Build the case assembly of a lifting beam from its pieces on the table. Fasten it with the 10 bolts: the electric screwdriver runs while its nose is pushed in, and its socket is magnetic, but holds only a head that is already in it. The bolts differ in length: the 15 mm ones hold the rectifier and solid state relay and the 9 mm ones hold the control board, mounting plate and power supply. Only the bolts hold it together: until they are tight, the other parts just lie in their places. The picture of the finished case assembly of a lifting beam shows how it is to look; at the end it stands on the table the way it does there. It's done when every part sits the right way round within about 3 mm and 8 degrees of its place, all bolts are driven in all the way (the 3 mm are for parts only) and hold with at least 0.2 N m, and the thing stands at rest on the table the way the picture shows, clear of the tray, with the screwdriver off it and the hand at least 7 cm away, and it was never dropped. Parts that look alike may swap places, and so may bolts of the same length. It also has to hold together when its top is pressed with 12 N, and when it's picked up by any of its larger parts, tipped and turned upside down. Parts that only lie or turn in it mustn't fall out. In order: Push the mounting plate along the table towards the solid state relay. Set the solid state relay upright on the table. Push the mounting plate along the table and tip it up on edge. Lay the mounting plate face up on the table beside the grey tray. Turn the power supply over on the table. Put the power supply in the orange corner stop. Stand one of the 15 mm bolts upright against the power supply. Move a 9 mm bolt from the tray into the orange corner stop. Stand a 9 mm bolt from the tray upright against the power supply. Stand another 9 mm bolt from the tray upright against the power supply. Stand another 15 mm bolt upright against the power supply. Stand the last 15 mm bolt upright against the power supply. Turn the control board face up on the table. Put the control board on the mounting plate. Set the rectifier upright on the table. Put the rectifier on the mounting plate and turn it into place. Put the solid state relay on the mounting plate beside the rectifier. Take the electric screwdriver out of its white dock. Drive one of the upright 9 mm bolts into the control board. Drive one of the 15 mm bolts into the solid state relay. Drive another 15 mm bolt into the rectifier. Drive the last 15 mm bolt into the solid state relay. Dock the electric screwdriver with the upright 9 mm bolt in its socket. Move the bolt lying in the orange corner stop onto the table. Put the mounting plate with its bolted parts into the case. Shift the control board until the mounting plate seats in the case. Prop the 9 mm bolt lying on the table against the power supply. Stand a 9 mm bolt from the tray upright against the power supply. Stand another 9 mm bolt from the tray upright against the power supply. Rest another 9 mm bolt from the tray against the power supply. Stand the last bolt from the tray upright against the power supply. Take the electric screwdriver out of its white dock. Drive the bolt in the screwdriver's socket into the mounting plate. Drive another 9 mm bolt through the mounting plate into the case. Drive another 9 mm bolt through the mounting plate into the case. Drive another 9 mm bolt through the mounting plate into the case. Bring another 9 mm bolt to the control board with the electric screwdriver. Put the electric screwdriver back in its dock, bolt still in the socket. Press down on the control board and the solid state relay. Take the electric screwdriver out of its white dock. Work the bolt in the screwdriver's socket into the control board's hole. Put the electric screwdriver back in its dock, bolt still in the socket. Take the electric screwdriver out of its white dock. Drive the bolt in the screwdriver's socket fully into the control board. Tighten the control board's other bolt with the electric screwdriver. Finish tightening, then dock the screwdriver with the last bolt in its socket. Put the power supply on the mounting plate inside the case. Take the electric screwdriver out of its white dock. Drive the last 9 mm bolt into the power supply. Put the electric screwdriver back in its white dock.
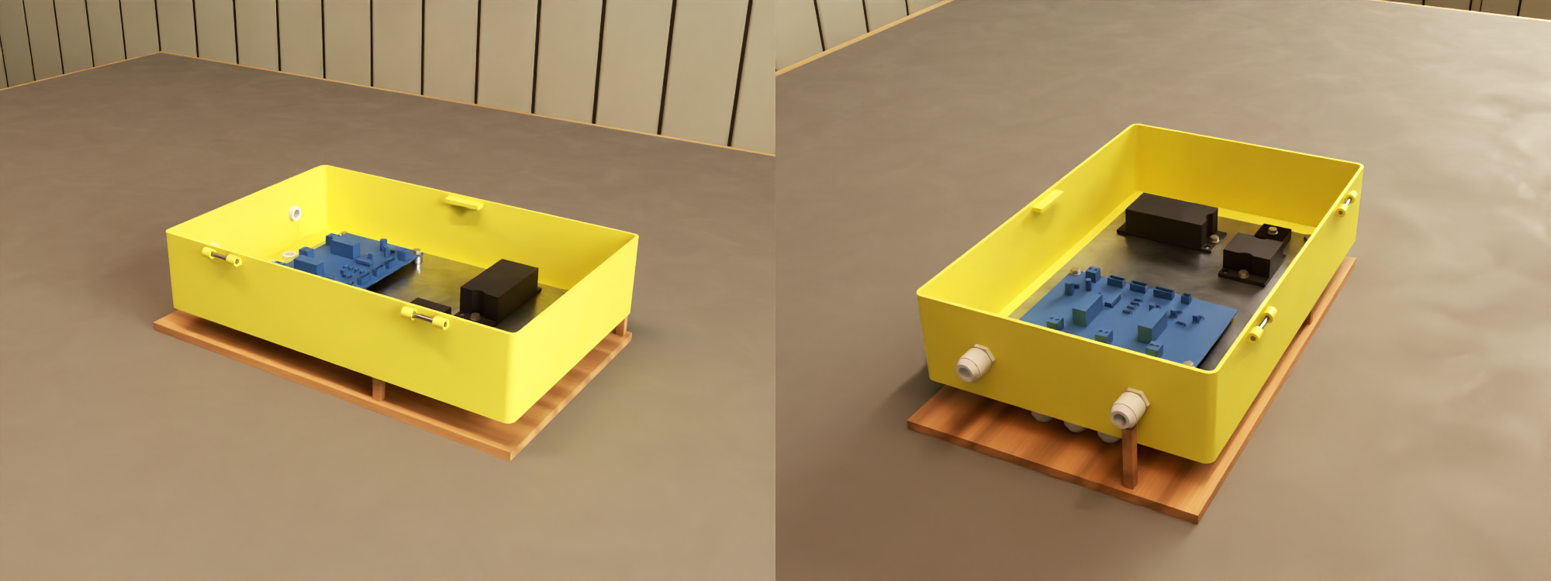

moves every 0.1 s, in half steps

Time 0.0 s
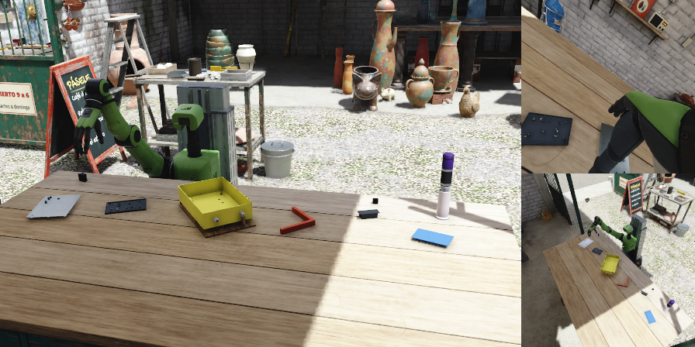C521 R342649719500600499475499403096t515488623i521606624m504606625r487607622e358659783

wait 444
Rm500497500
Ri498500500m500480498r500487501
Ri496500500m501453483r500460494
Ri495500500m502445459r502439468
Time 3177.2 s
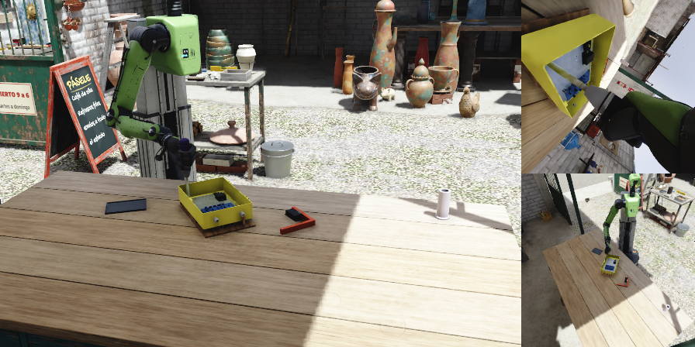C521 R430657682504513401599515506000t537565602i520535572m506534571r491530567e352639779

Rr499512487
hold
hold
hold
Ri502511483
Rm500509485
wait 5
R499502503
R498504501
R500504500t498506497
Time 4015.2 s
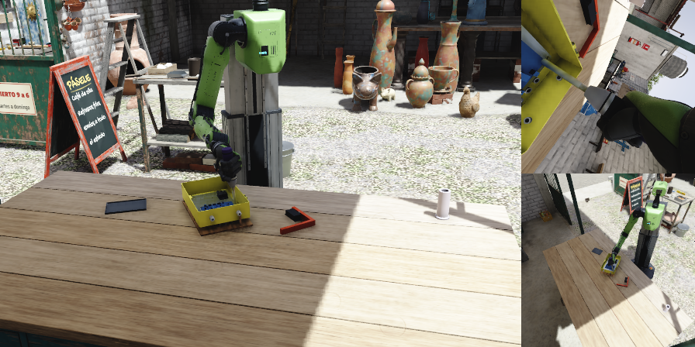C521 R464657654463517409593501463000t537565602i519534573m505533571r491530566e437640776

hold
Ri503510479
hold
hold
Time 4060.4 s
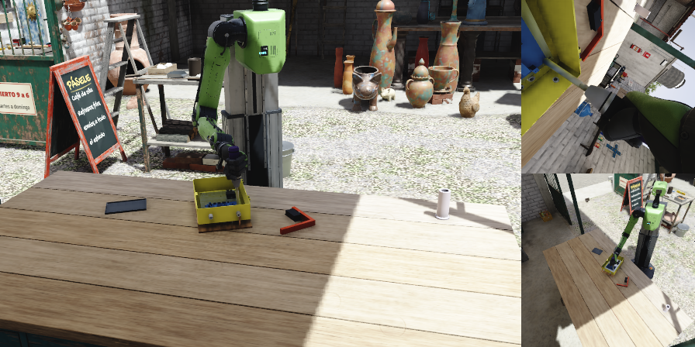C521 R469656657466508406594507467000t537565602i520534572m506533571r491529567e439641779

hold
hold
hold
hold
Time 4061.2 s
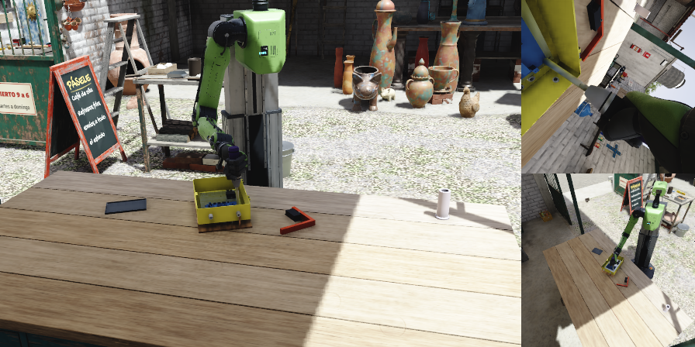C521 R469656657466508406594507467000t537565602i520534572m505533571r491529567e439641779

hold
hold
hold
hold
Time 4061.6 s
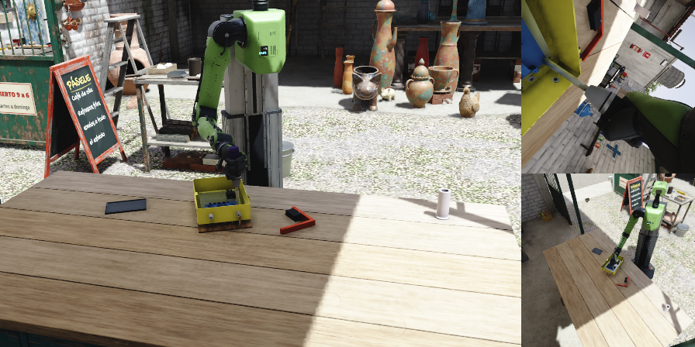C521 R469656657466508406594507467000t537565602i520534572m505533571r491529567e439641779

Rm500512486
hold
hold
hold
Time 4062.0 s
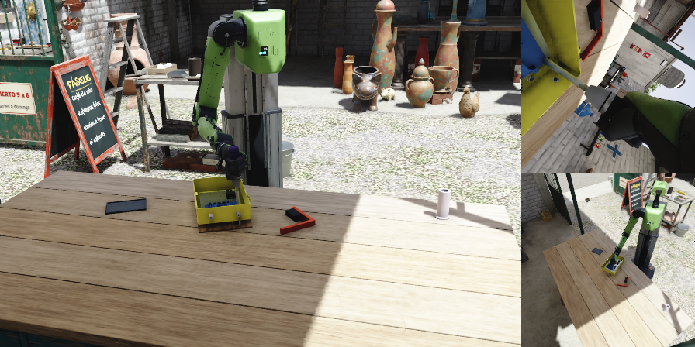C521 R469656657466508406594507467000t537565602i520534572m505533571r491529567e439641779

Ri502511482
hold
hold
hold
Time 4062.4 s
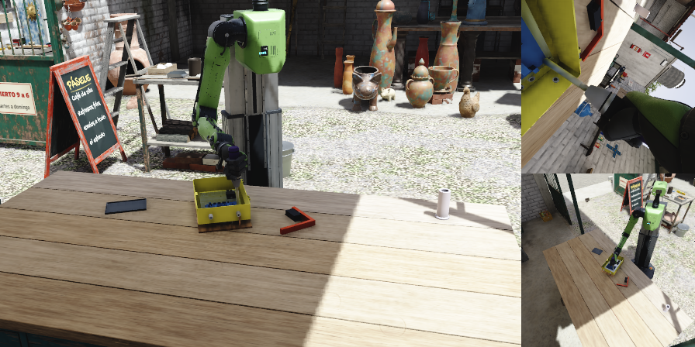C521 R469656657466508406594507467000t537565602i519534572m505533571r491529567e439641779

Rm501512486
hold
hold
hold
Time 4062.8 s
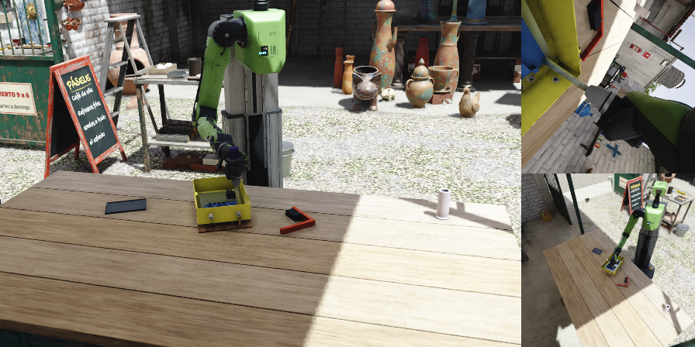C521 R469656657466508406594507467000t537565602i519534572m506533571r491529567e439641779

hold
hold
Rm500512486
hold
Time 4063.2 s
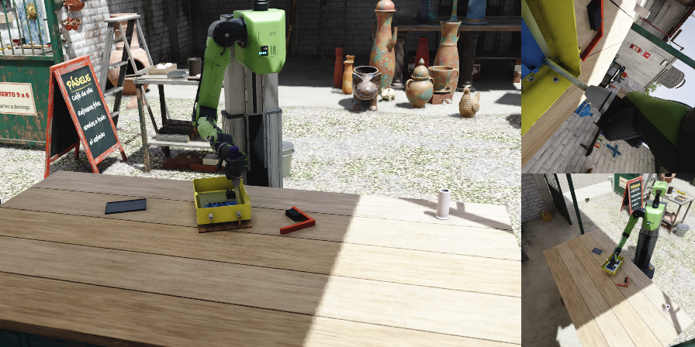C521 R469656657466508406594507467000t537565602i519534572m506533571r491529567e439641779

hold
hold
hold
hold
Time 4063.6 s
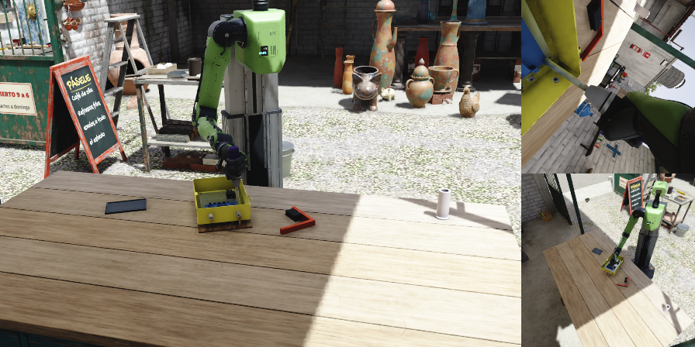C521 R469656657466508406594507467000t537565602i519534572m506533571r491529567e439641779

hold
hold
hold
Rm499512486
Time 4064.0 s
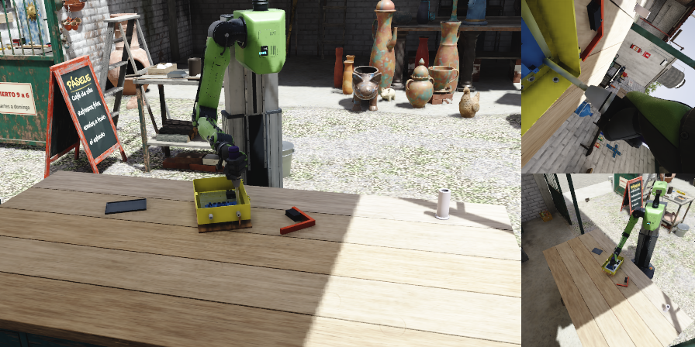C521 R469656657466508406594507467000t537565602i519534572m506533571r491529567e439641779

hold
hold
hold
hold
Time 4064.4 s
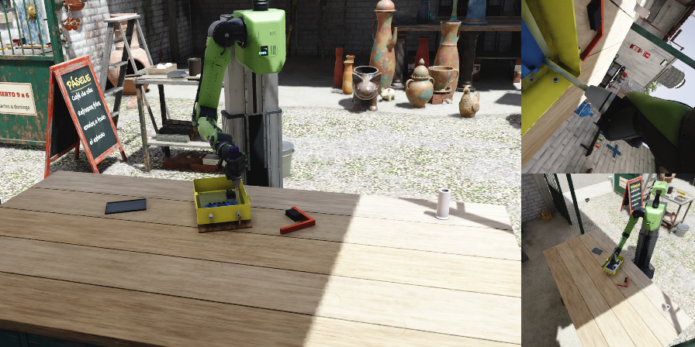C521 R469656657466508406594507467000t537565602i519534572m505533571r491529567e439641779

Rm500512486
hold
hold
hold
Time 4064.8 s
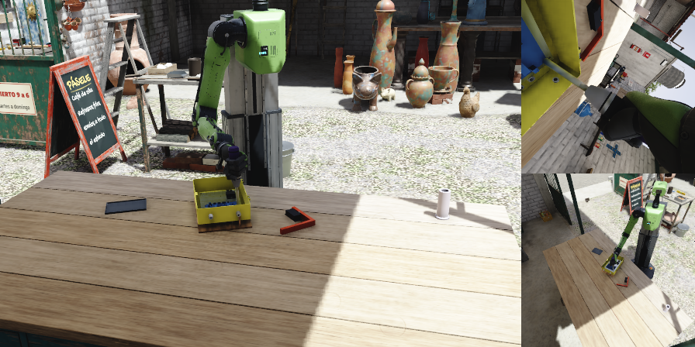C521 R469656657466508406594507467000t537565602i519534572m505533571r491529567e439641779

hold
hold
hold
hold
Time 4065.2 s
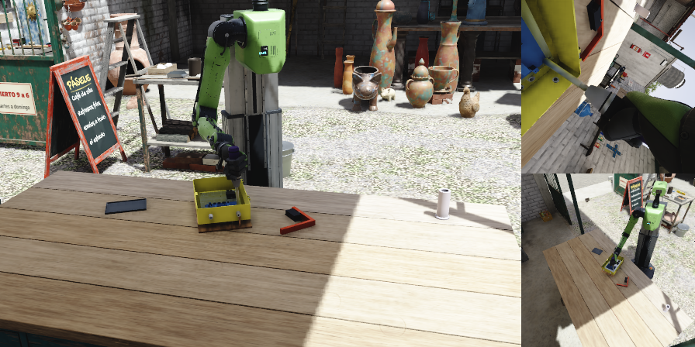C521 R469656657466508406594507467000t537565602i519534572m505533571r491529567e439641779

Rm501512486
hold
hold
hold
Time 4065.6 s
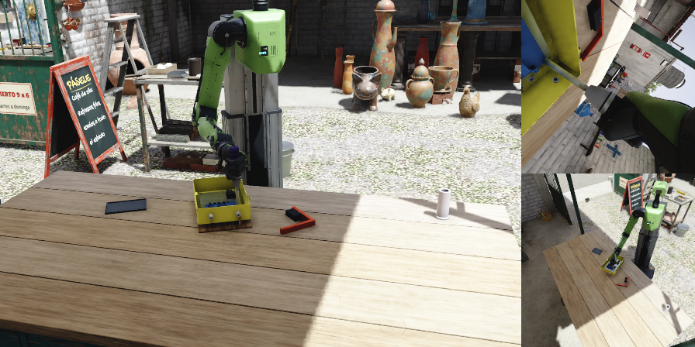C521 R469656657466508406594507467000t537565602i519534572m506533571r491529567e439641779

hold
hold
Rm500512486
Rt497507496
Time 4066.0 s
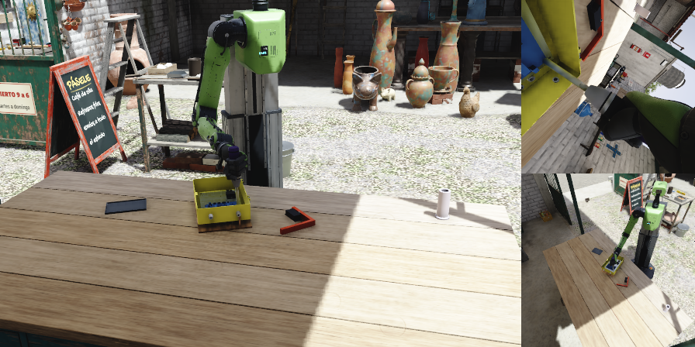C521 R469656657466508406594507467000t537565602i519534572m506533571r491529567e439641779

hold
Ri503510481
hold
hold
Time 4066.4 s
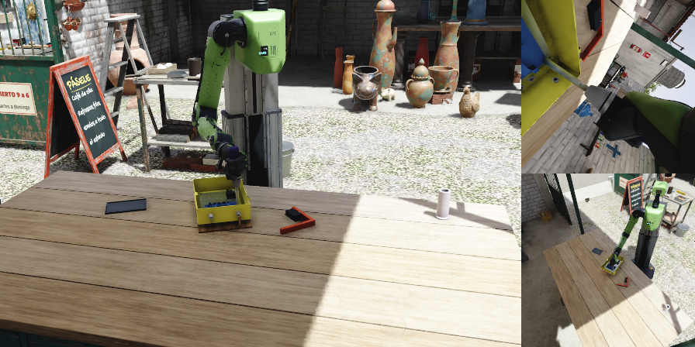C521 R469656657466508406594507467000t537565602i520534572m506533571r491529567e439641779

hold
hold
hold
hold
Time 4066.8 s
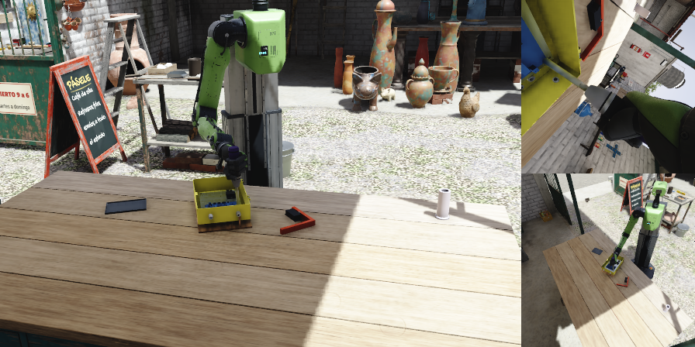C521 R469656657466508406594507467000t537565602i520534572m506533571r491529567e439641779

hold
Rm499512486
hold
Rr499513484
